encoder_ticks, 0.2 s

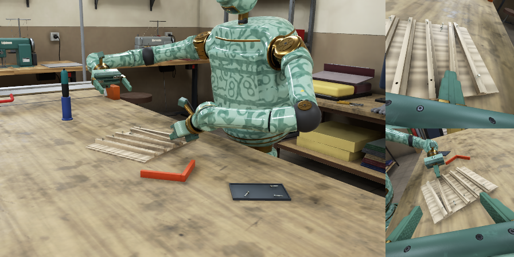R joints 75 66 -64 83 -61 90 -112, 534 -277 166, 0 92 -40, 100 0 0, 110. L joints 59 47 -68 110 -94 45 -59, 468 45 41, 8 -86 -51, -100 -9 0, 0. Torso joints 212. Base. Camera 1206 1175 439, -57 -78 -26, -81 58 2
2904,2795,1316,2993,1349,3068,768,110,2717,2586,1277,3304,973,2561,1378,0,212,0,0,2048

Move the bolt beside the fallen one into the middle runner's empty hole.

2904,2795,1316,2993,1349,3068,768,110,2720,2588,1278,3307,973,2563,1381,0,212,0,0,2048
